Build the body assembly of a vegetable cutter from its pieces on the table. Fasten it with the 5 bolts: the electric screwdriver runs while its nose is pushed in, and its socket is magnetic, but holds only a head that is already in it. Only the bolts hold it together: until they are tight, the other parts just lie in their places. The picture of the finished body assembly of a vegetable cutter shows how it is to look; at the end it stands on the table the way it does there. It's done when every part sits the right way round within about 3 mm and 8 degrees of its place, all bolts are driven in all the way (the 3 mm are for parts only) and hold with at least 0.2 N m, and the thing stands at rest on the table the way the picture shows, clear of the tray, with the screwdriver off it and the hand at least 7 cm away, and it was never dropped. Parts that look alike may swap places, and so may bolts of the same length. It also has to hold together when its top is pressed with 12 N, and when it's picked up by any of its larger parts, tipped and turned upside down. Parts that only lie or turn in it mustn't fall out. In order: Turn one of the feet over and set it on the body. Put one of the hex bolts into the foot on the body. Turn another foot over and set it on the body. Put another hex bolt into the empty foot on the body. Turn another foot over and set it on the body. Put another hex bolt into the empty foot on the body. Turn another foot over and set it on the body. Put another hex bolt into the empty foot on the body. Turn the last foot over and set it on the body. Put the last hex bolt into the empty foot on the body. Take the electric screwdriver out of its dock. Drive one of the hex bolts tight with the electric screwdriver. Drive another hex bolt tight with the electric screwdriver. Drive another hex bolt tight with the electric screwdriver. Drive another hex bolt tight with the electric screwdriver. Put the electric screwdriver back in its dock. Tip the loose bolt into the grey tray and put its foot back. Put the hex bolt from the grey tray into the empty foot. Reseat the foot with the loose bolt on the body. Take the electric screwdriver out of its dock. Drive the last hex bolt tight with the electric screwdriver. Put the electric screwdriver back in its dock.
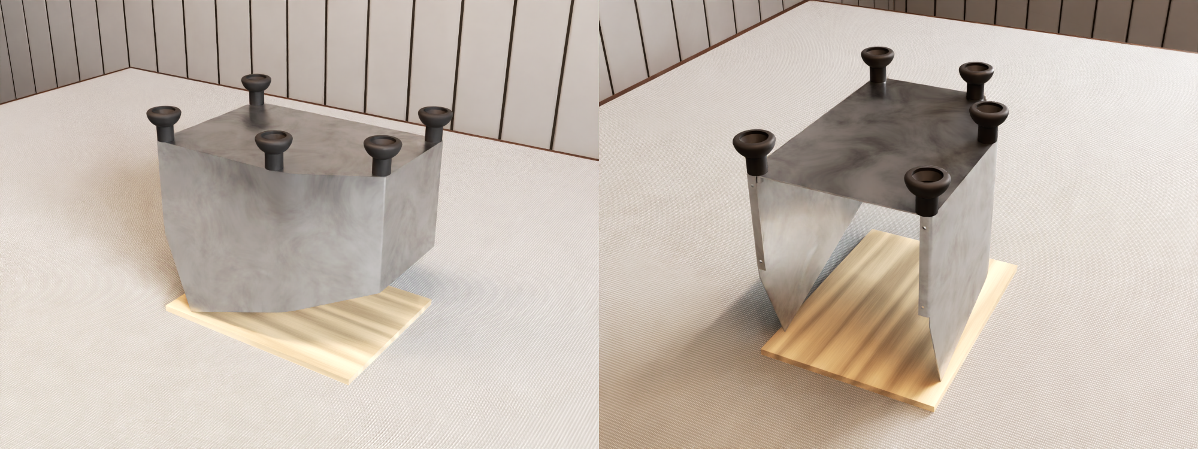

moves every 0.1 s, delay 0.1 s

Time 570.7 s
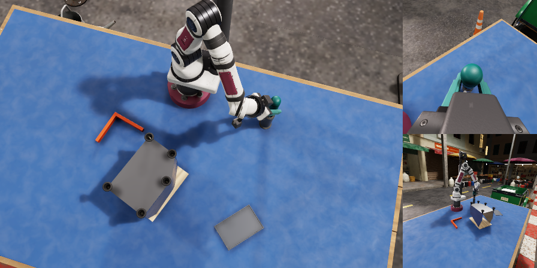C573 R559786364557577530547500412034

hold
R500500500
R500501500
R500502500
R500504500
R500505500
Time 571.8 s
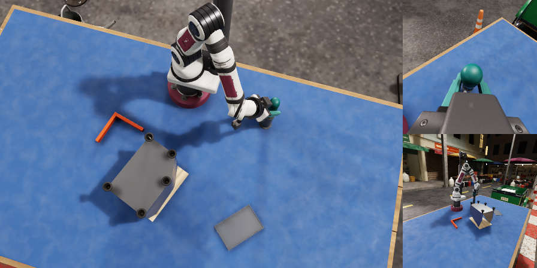C573 R559789364557577530547499412034

hold
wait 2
R500501501500500501528
R500502501
hold
hold
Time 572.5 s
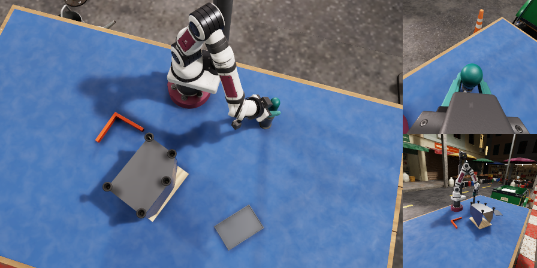C573 R559789364556577530547500412037

hold
hold
hold
R498499498
R495497496
R489494494
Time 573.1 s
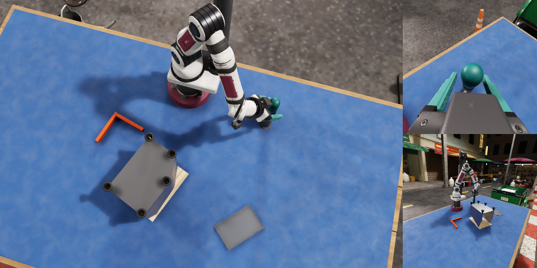C573 R559790364556577531547500412062

R483492490500500500512
R479489488
R478488488
R481490490
R487494493
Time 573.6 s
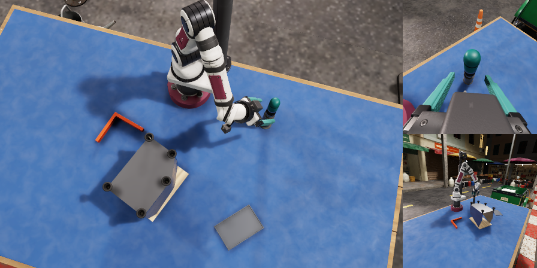C573 R550785359557577530547500412074

R493497496
hold
hold
R500500500
hold
hold
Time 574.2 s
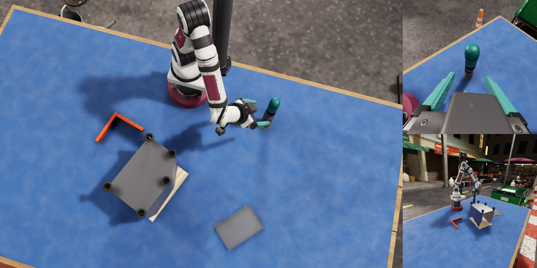C573 R546783357556577531547500412074

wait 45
R499500499499502501500
R498499497499505502500
R496499495499508504500
R494499493498511505500
R493498490497514507500
R492498489497516508500
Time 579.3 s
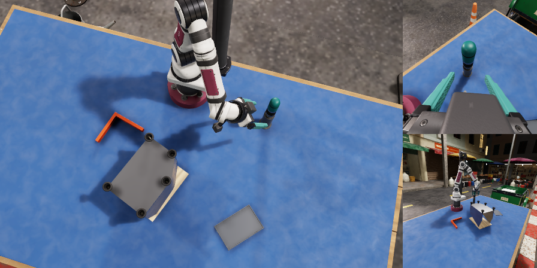C573 R544782355555580522537500407074

R492498489497517509500
R491498489498517509500
R491498489499517509500
R490498489499517509500
R489498489500517509500
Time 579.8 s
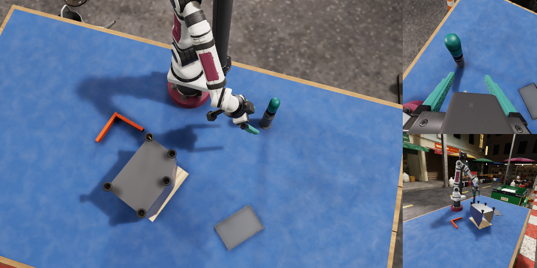C573 R539781350546589503507500400074

R488497489501517509500
R488498489501517509500
R487498488501517509500
R486498489502517509500
R486498490503517509472
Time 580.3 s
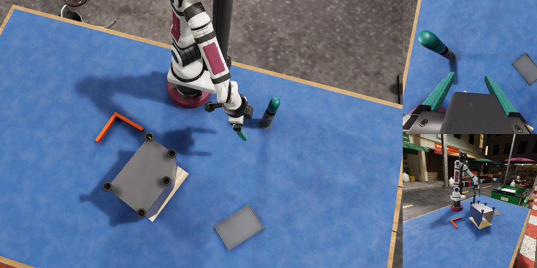C573 R533780344530595492475500403074

R486498491503518509500
R485498491504518508500
R485498490504517508500
R484497490505517508500
R484497491505517508500
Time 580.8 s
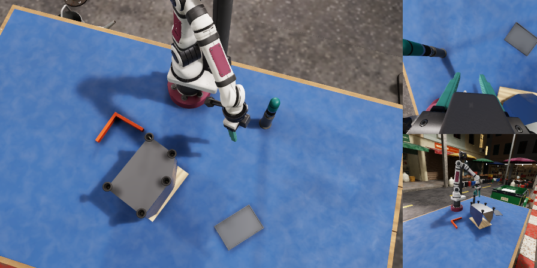C573 R525778339513599492446501416046

R483497492505517507500
R483497492506517507500
R483497492507517506500
R483497492507517506500
R483497493507517506500
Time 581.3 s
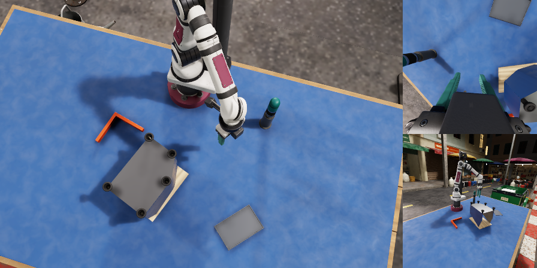C573 R516776335500600502422501438046

R483497494507517505500
R482496494507517505500
R481496495508516504500
R482497495508516503500
R481497495508517503500
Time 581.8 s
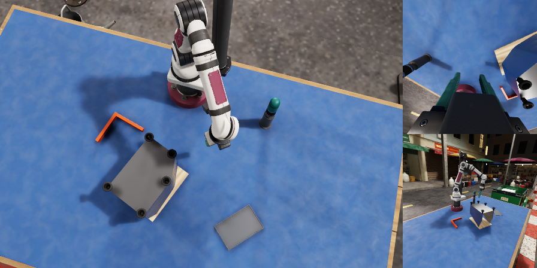C573 R506774332495598518406501466046

R481497495508517503500
R481497496509517502500
R482496497509517502500
R482496498509517501500
R482497498509516500500
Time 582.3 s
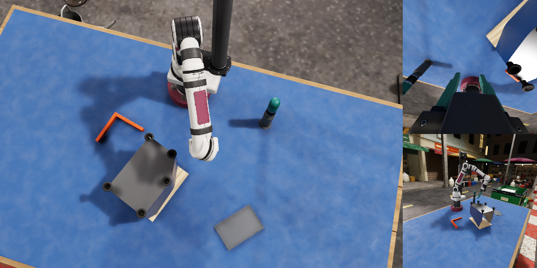C573 R496772330500594535400501498046

R482497499508516500500
R482497500508517500500
R483496500509517499500
R483496500509516498500
R483495500508516497500
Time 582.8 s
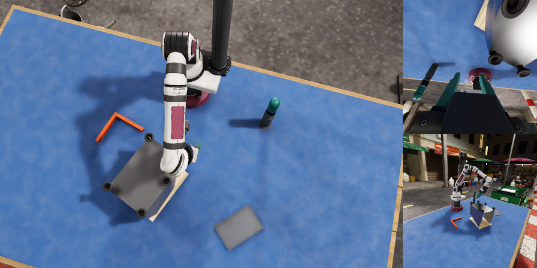C573 R487770329515587547404500529046

R483495501508517497500
R484495501508517496500
R484496501508517496500
R485497501507517495500
R485497502507516495500
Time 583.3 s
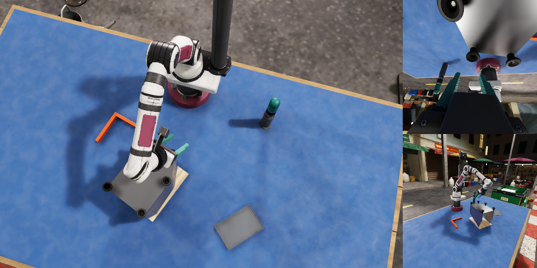C573 R478767330537577552419501558046

R486496502507516495500
R486496502506517494500
R486497502506517493500
R487498503506516493500
R487499504505516493500
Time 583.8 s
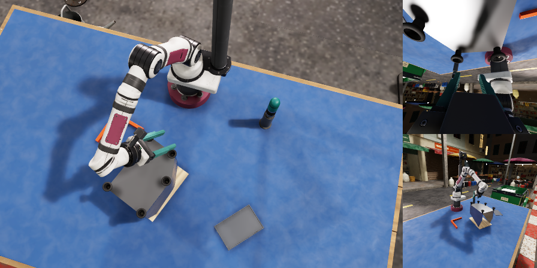C573 R470765331561566544441501581046

R487499503504517493500
R488499503504517493500
R489500503504516492500
R488500503503516492500
R488500503502517492500
